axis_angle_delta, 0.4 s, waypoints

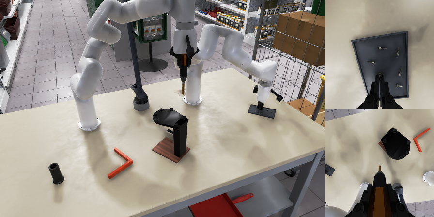R 356 119 421, -1 0 -100, -19 -98 0, 30. L 322 651 31, 0 0 -100, 54 -84 0, 2. Camera 1282 -328 856, -78 29 -55, 36 93 -3

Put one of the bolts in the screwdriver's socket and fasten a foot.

right position: 0.0 0.0 0.1; gripper: 2.0
left position: 0.2 -3.1 3.2; rotation: -0.58 -0.05 -0.81 9.9; gripper: 0.0
